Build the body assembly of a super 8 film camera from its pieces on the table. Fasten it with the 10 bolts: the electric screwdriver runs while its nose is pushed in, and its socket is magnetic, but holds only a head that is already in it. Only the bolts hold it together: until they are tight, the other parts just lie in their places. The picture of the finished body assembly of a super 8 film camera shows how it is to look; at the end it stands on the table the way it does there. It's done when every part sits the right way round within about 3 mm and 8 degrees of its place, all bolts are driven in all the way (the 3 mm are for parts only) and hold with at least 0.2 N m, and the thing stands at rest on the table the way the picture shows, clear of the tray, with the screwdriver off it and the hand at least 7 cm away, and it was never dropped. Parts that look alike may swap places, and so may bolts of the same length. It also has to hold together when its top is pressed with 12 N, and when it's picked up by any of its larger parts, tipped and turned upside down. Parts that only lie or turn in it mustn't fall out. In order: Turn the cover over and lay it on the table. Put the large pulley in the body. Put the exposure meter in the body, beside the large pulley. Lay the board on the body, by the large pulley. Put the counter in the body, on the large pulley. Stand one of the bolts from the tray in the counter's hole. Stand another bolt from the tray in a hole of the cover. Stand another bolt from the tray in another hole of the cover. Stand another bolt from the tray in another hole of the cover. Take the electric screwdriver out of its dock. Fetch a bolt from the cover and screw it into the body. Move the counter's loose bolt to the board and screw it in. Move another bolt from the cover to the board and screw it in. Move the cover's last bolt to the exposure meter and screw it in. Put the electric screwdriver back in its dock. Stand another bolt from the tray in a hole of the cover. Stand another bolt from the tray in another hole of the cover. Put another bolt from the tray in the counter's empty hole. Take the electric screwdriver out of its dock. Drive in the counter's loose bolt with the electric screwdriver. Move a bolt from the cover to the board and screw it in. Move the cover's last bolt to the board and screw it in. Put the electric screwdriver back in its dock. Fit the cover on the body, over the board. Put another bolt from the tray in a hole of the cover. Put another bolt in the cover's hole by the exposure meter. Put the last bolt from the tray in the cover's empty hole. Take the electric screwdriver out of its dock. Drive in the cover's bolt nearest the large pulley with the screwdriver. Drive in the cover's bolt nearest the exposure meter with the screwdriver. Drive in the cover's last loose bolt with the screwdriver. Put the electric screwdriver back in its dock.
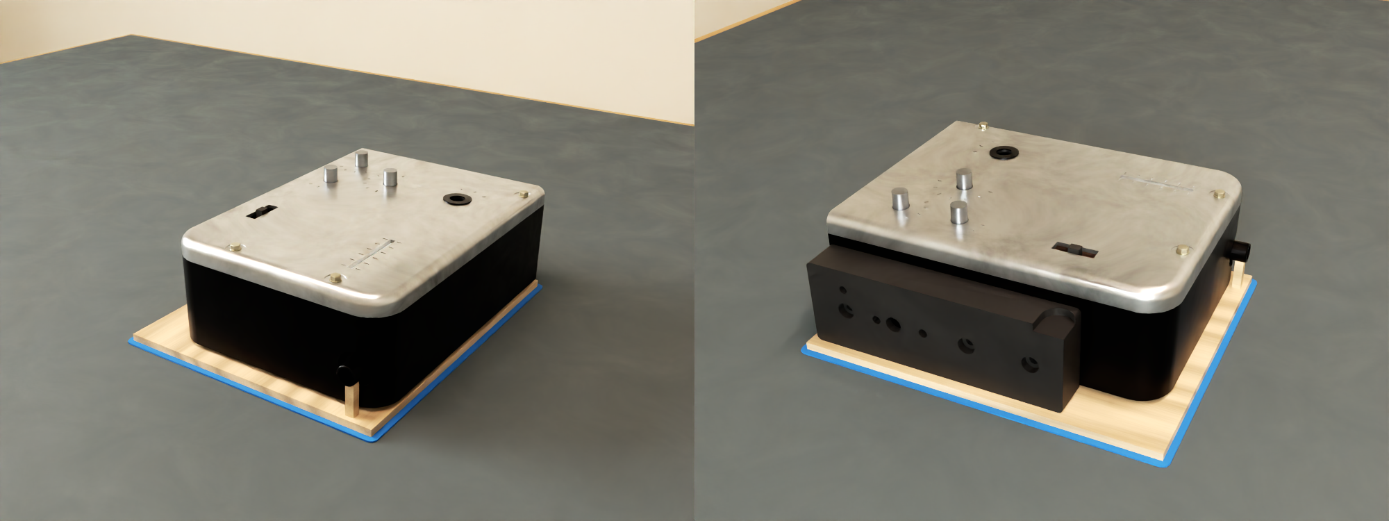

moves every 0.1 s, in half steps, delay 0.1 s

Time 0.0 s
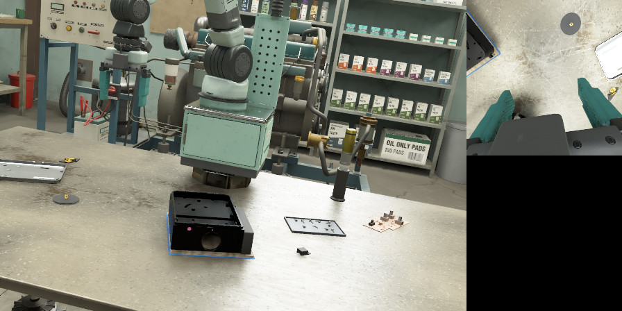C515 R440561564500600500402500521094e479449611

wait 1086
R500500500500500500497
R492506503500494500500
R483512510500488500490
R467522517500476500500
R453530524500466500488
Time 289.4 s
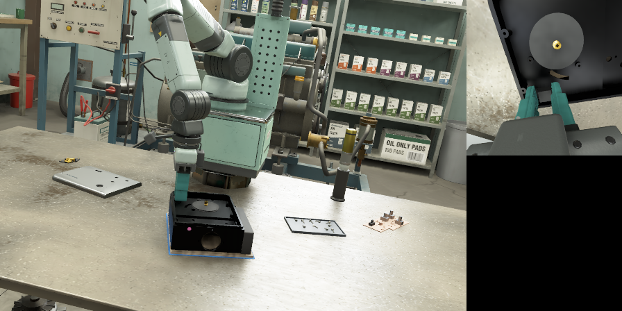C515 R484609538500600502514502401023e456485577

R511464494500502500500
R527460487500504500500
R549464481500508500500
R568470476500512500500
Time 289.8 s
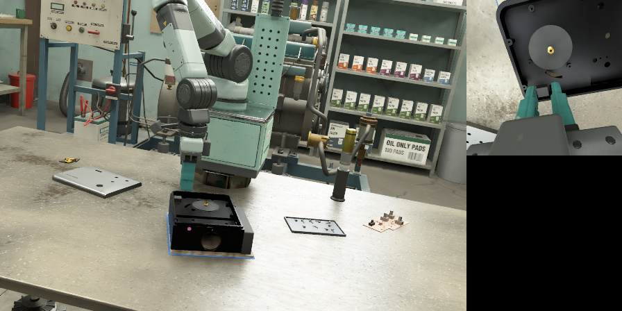C515 R490602536500600502511502401023e460480578

R587474473500516500500
R598476474500518500500
R605478477500518500500e565498469
R608480485500518500504
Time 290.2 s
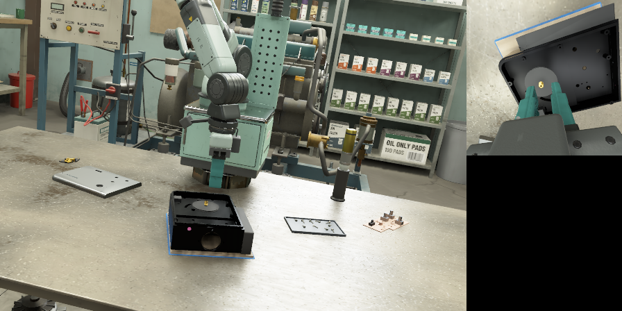C515 R511597531500600502499502400023e473479572

R607484488500518500500
R609488493500518500500
R610492501500518500500e573506476
R612494508500518500500
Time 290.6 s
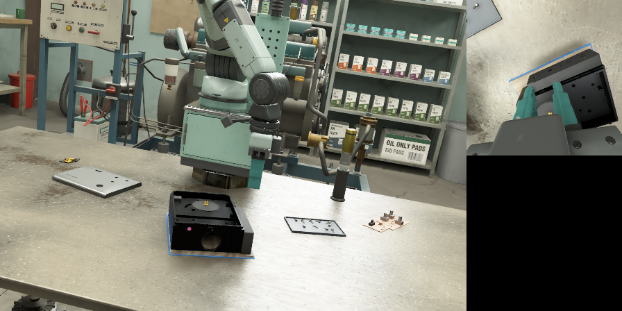C515 R534594529500600502485501401027e488479566

R612498512500518500500
R609500515500518500500
R604500520498518499503
R602498525498516499500e571508495
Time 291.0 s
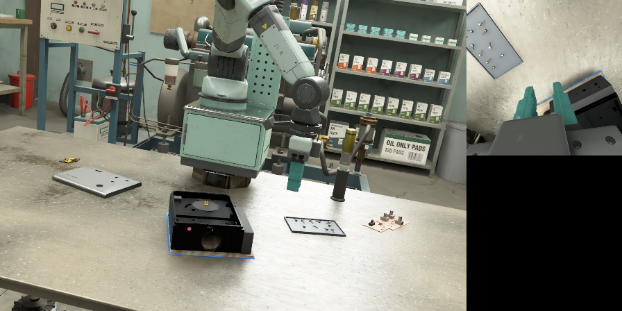C515 R557594533500600501472501404029e506480564

R604498531500516500496
R601502538500516500500
R600502546500516500500
R598502550500516500506
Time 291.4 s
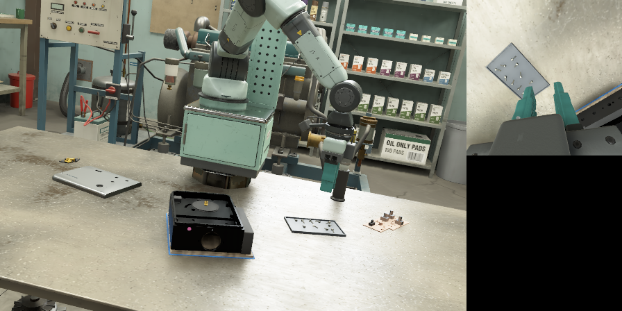C515 R582594542499600501459501409025e522482565

R594504550498516499500
R594508555498516499500
R588516559500516500500
R583524561500516500500e569526516
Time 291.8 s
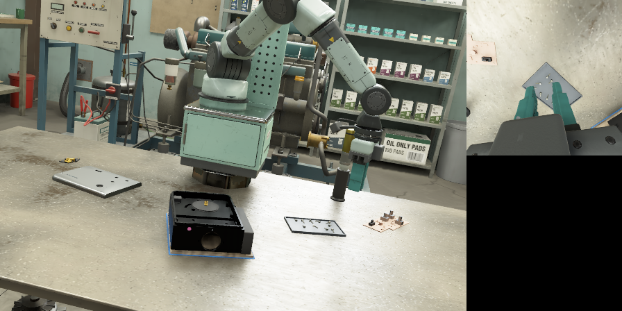C515 R599596553499600501449500414025e539485569

R580532562501514498500
R575540564501514498500
R573546569498514499500
R568546570498514499500
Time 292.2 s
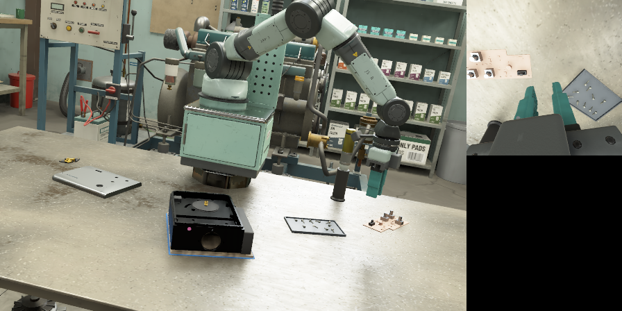C515 R616604567500600501440500420025e554492574

R563550572500512500500
R555550571500512500500
R546542560498510499500
R538532548499508497500
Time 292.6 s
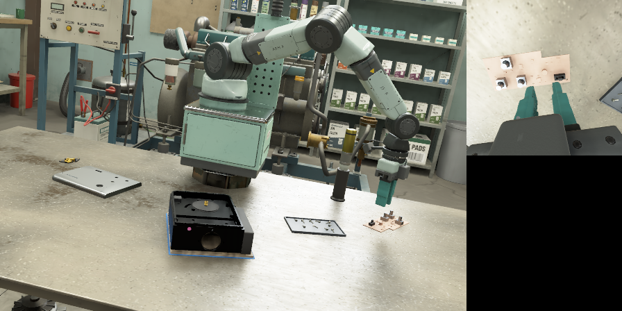C515 R629615583499600500433500426025e568500583

R526524532501506498500
R515514517
R506506507500502500500
R502500501
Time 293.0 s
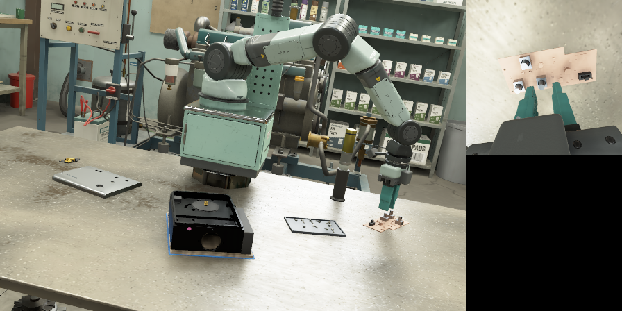C515 R632618586500600500431500428025e572503585

hold
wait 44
R500502500
R502508501
R502514501
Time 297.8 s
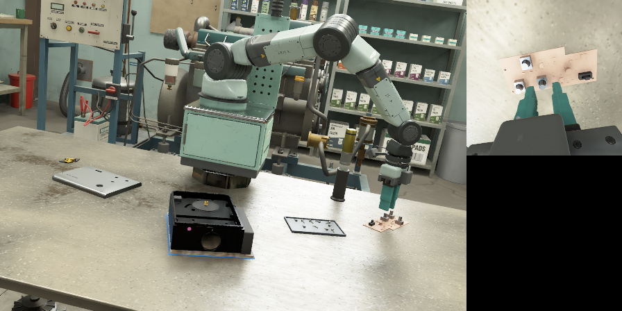C515 R632618586500600500431500428025e572504585

R502518501
R503522499
R503524499
R503524499
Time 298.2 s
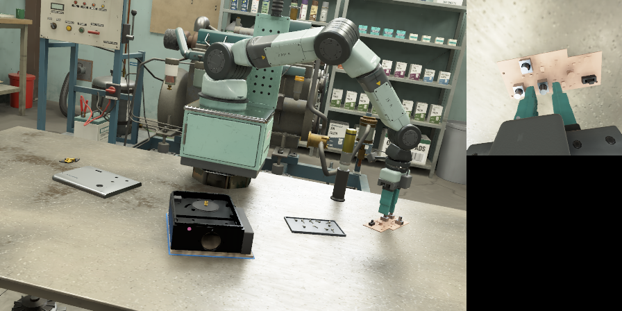C515 R632623586500600500431500428025e574507586

R504520502
R502514501
R500508500
R500504500
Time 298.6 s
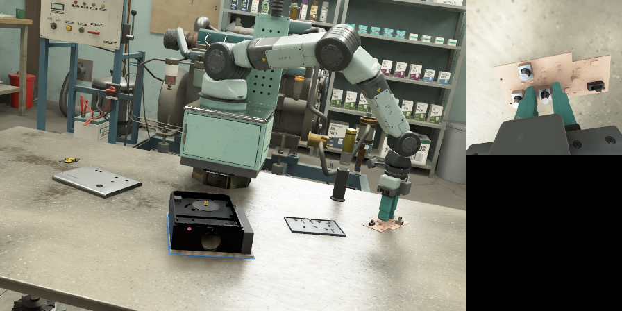C515 R633626586500600500431500428025e575510586

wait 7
R500500500500500500475
hold
hold
hold
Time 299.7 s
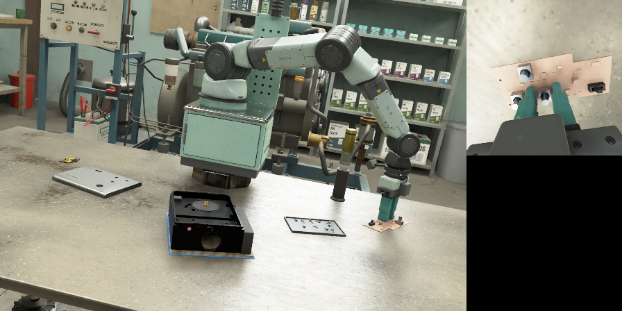C515 R633626587500600500431500428017e575510586

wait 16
R501498498
R501494498
R501486498e492494492
R500474500
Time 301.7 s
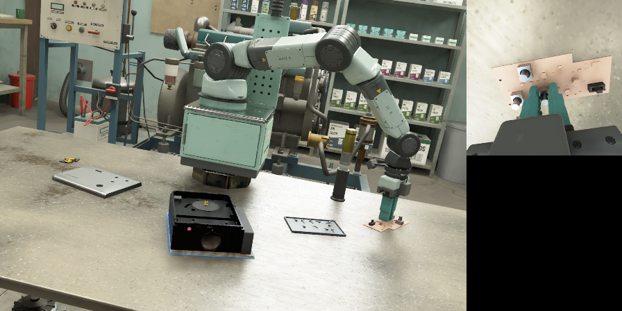C515 R633625586500600500431500428015e574509585

R498460499
R496444498500502500500
R490434492500506500500
R482430480500512500500
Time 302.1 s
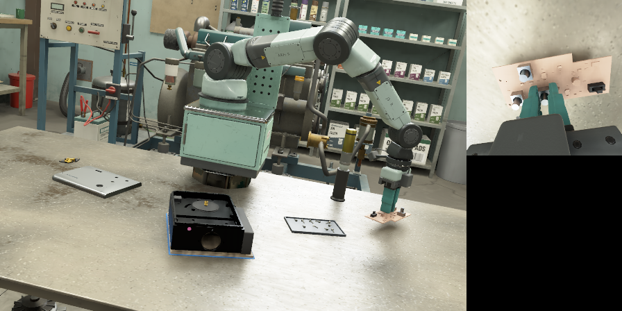C515 R632614586500600500429500429015e571501585

R473436467500518500500
R460448455500526500500
R450458442500532500500
R443468435502538501500
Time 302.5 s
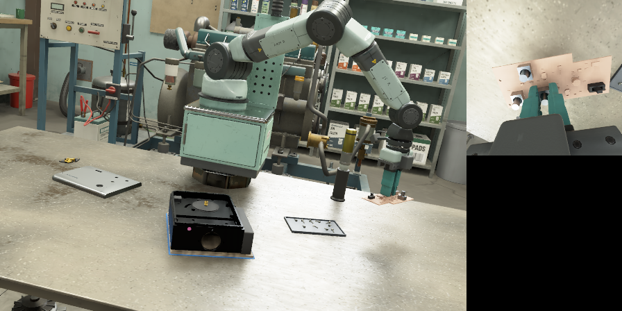C515 R624602576501600500418500443015e562490582

R438472435502540501500
R436472436500542500500
R437472439500540500500e449470483
R431476437499540502500
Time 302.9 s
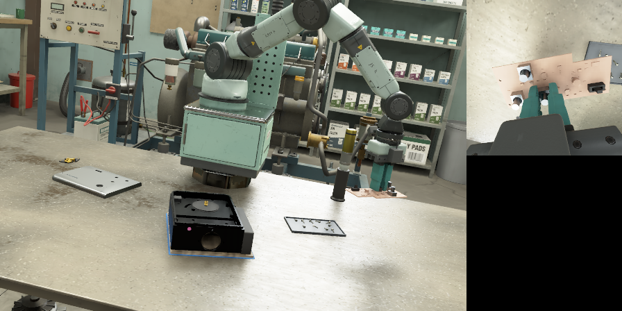C515 R612597564501600500406501467015e551483578

R427482437499542502500
R427490441500542500500
R421496441500544500500
R421500445500544500500
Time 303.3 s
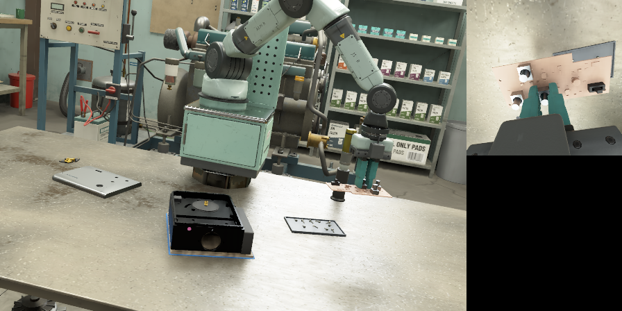C515 R594594549501600500400500503015e541478575

R420500447500542500500
R416500448500542500500
R413500449500544500500
R415498454499544502500e453492487
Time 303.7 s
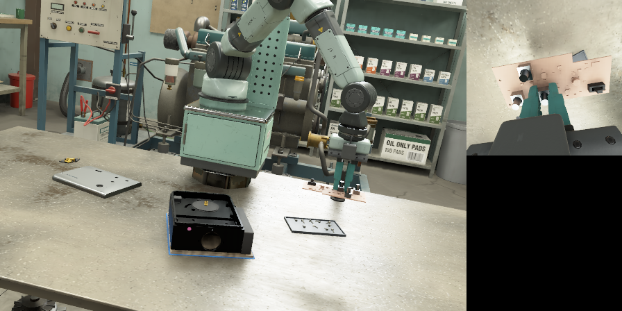C515 R577594538501600500406501534015e532476573

R412498457499544502500
R414500462500542500500
R411502463500544500500
R412504466500544500500
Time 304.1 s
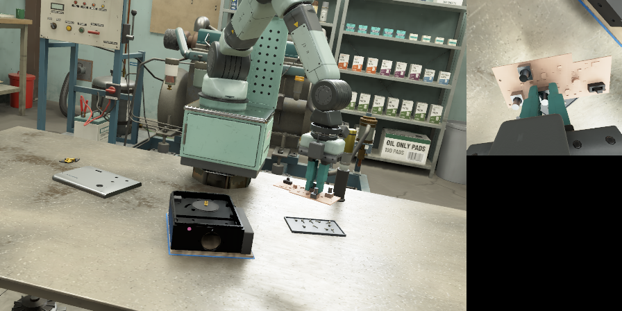C515 R560594530501600500420501560015e522474571

R409508469500544500500
R406512470500546500500
R409514473500544500500
R404518475500546500500
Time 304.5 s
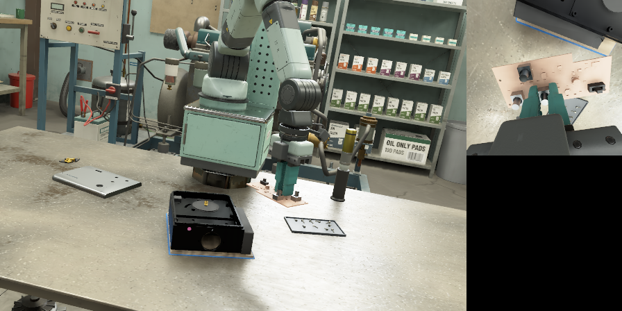C515 R538596522501600500448500585015e514475569

R409520479500544500500
R412524483502542501500
R424524486500536500500
R442524489499528502500
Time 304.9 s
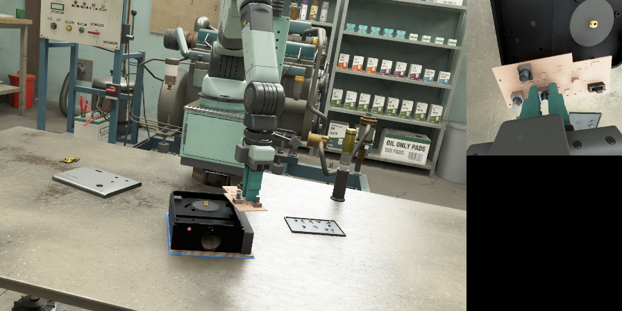C515 R521601519501600500474500596015e506477566

R459522494499518502500
R482516497500508500500
R492508499500504500500
hold
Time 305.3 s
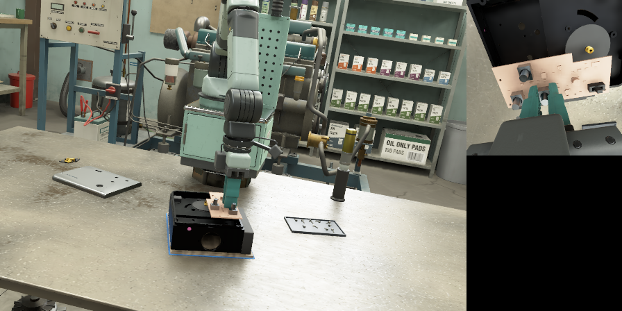C515 R514605517501600500485500599015e504480564

hold
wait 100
R500500500
R500504500
R500506500
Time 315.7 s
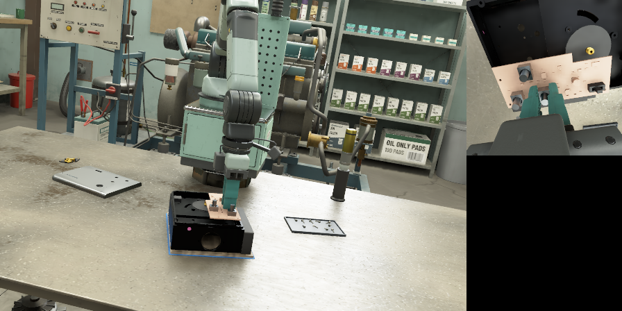C515 R514606517500600500485500599015e505480564

R499508502
R499508502
R502508501
R502508501
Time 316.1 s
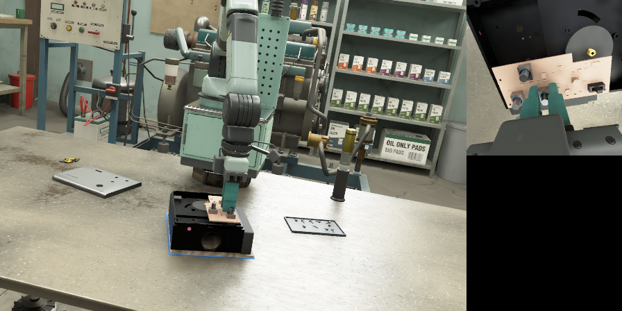C515 R514608518500600500485500599015e505481563

R500510500
R500510500
R501508498
R502508501
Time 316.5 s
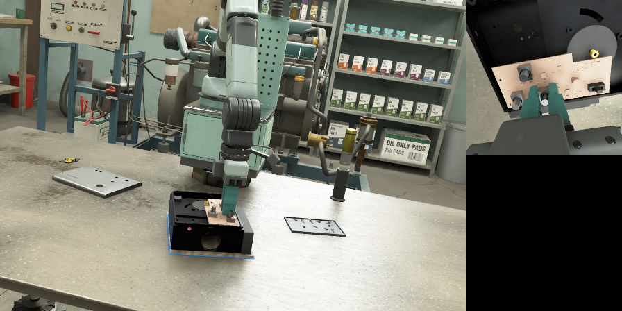C515 R514610518500600500485500599015e505483562

R500508500
R500508500
R500500500
hold
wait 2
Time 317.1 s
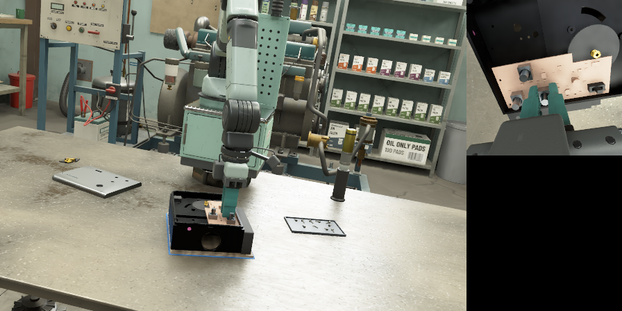C515 R514610518500600500485500599015e505483562

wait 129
R500500500500500500514
R500500500500500500506
hold
hold
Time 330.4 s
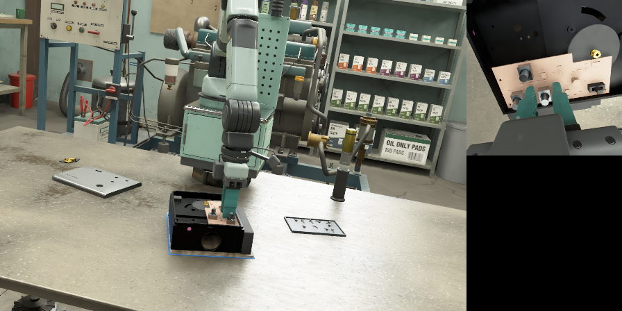C515 R514610518500600500485500599024e505483562

hold
hold
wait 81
R500496500
R500492500
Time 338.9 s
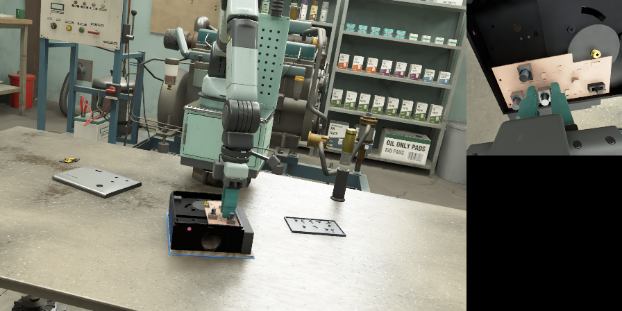C515 R514610518500600500485500599021e505483562

R500486500
R500478500
R496470500
R487464501500502500504
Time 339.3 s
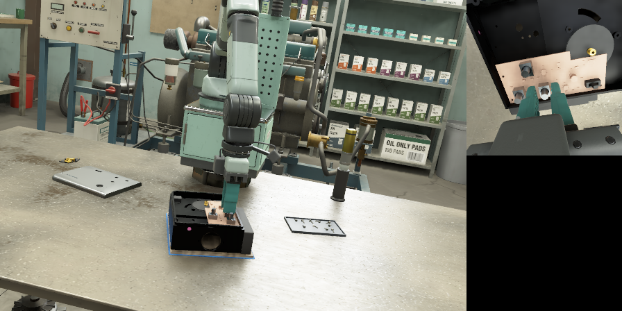C515 R514605518500600500486500599021e505480564

R469466502500506500500
R449470503500510500503
R428478502500514500500
R413484505500518500500
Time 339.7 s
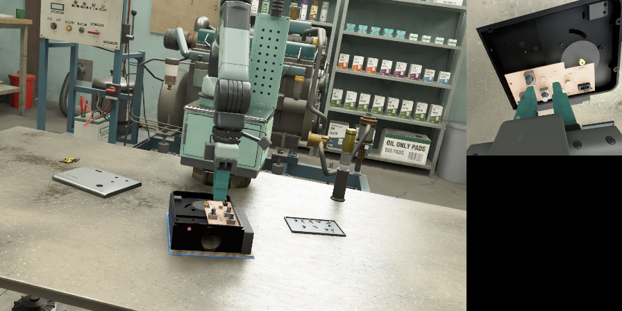C515 R501599518500600499494501600024e499475568

R403488509500520500500
R397488513500520500504
R396488520500520500500
R399490523500520500500e441494521
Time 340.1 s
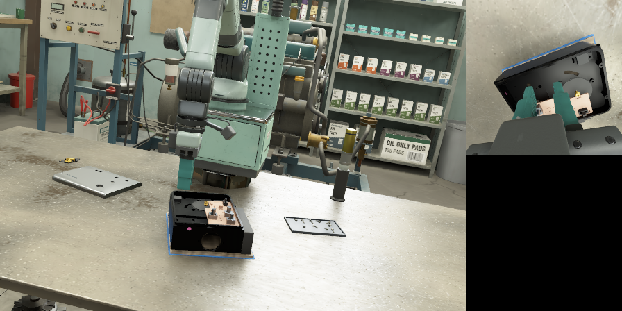C515 R482596521501600499507501600028e488473571

R400490527502520501500
R402490533502520501503
R403492535500520500500
R401496541500522500500
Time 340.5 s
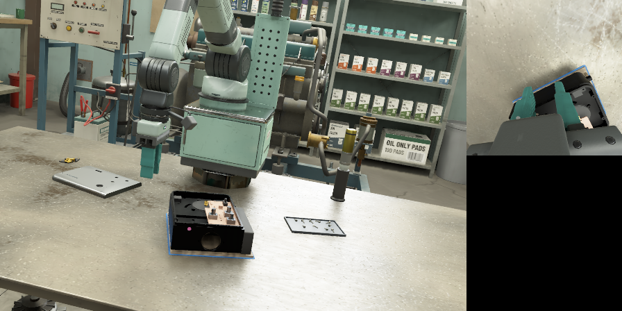C515 R458594528501600500524500597031e476472576

R405498545500522500500
R408500548500520500504
R410500554500520500500
R413500559500520500500
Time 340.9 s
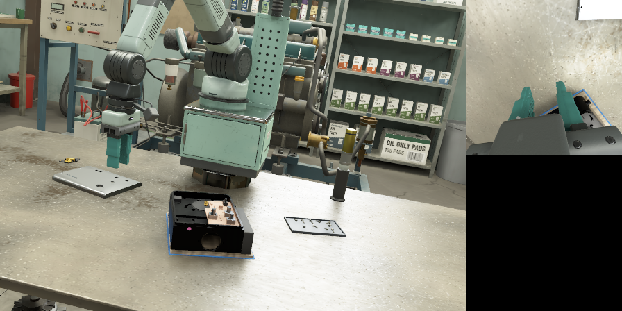C515 R438594539501600499539500592035e466472582

R417500565500520500500e452498538
R420500568500520500504
R422498574500522500500
R425498577502522501500
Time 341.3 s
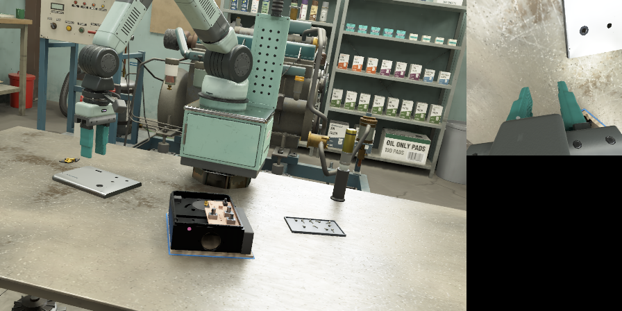C515 R422594553501600499552500586039e456471590

R430500579502520501500
R436502582500520500503
R440502588499522502500
R443502589499522502500
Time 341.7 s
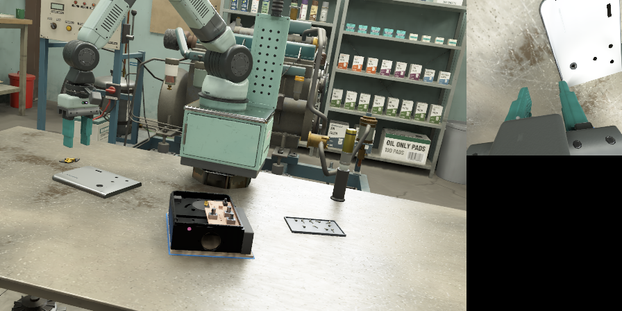C515 R408594570500600499564500577042e449471599

R447504591500520500500
R451508590500520500500e467504549
R454516594502520501500
R462522590502520501500
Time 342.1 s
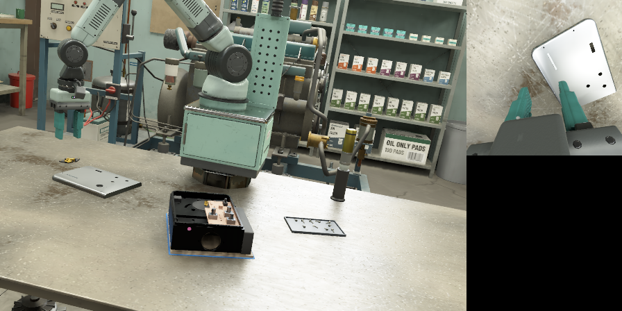C515 R397596590500600499575500566042e442472609

R467530588500520500500
R470536587500520500500
R476544590500518500500
R480546589500518500500
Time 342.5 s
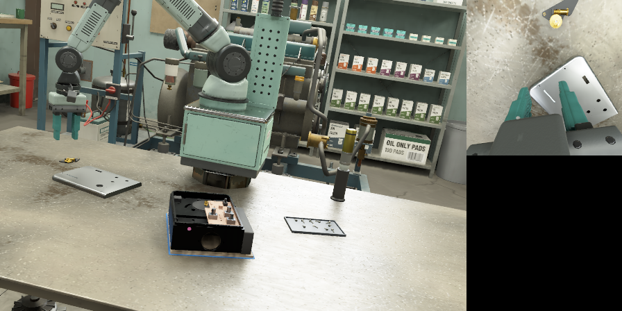C515 R390605612500600499585500553042e434476618

R483550593500520500500
R484548586500518500500
R489544578502514501500e471532553
R496536566502512501500
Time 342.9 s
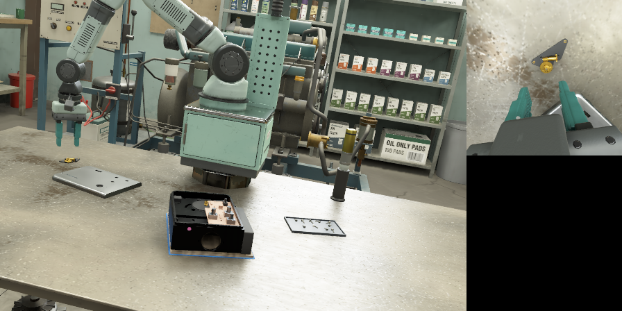C515 R387615630500600500591500542042e426484630

R498526547500510500500
R498518530500506500500
R497508512
hold
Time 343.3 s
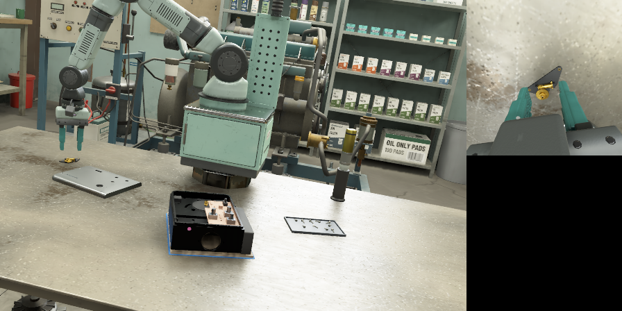C515 R387618635500600500592500538042e424487635

hold
hold
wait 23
R500504500
R500510500
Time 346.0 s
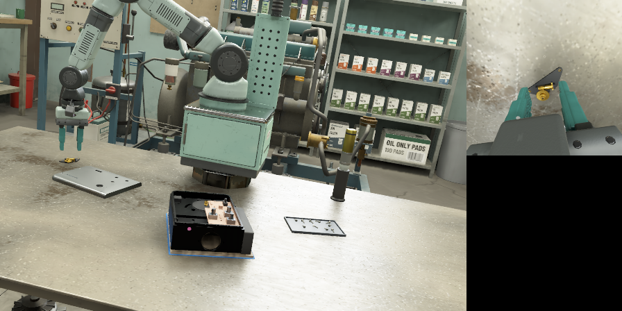C515 R387619635500600500592500538042e424487635

R500516500
R501522498500502500500
R503526499
R503526499
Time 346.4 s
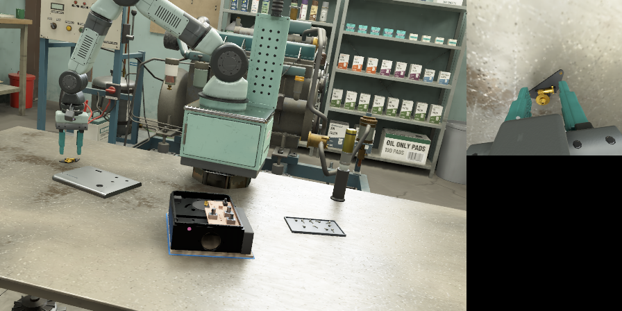C515 R387623635500600500593500538042e422491634

R501520498
R499510497
R500506500
hold
